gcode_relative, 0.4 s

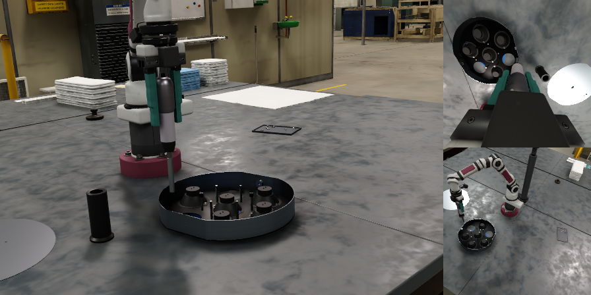R 389 -204 235, 0 0 -100, -15 -99 0, 35. Camera 1169 -741 435, -73 63 -27, 66 75 -5

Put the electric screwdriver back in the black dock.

G91 G1 X-54.8 Y-71.7 Z24.6 A0.2 B0.1 C-24.8 S0.0
